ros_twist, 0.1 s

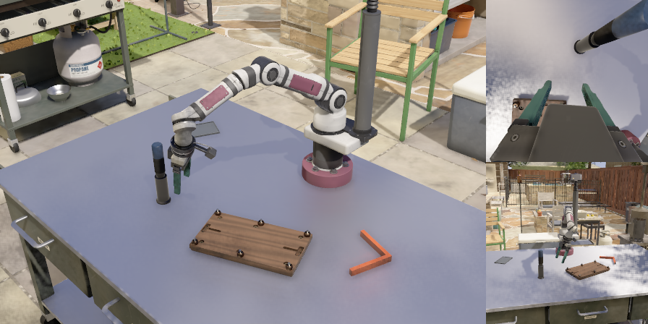R 497 -146 143, -11 -29 -95, -87 -44 23, 62. Camera 1370 1070 1114, -58 -63 -52, -72 69 -3

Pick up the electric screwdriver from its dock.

twist: {linear: {x: -0.018, y: -0.153, z: 0.001}, angular: {x: -0.51, y: -0.43, z: -1.19}}
gripper: {position: 0.062}
